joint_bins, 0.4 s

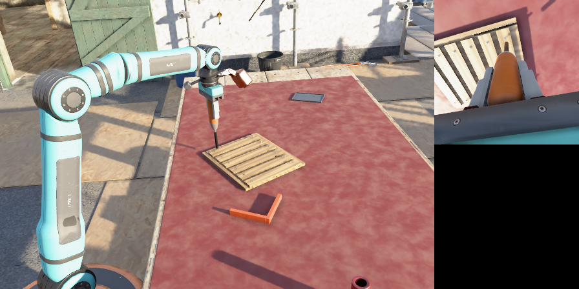R joints -47 10 89 0 80 18, 542 516 181, 2 -1 -100, -49 87 -2, 34. Base. Camera 607 -869 832, -4 87 -49, 100 0 -8

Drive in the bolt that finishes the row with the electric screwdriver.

127 124 134 128 126 129 57 128 128 128
